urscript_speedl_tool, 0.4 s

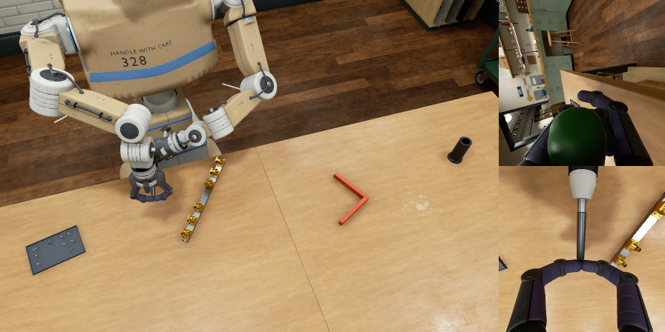R -261 1036 629, 0 100 0, 99 0 15, 0, tips 0 -8 129, 0 6 130. L -355 1064 783, -89 43 -15, 42 90 7, 0, tips 0 2 140, 0 19 71. Base. Camera 1131, 1 81 59, 100 -1 0

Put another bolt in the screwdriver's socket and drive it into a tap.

speedl(in_tool([0.000, 0.000, 0.000, 0.00, 0.00, 0.00]), a=5) # right
rq_move(255) # right
set_thumb([0.000, 0.000, 0.000]) # right
set_index([0.000, 0.000, 0.000]) # right
speedl(in_tool([-0.010, 0.000, 0.000, 0.00, 0.00, 0.00]), a=5) # left
rq_move(255) # left
set_thumb([0.000, 0.000, 0.000]) # left
set_index([0.000, 0.000, 0.000]) # left
set_base([0.000, 0.000, 0.000])
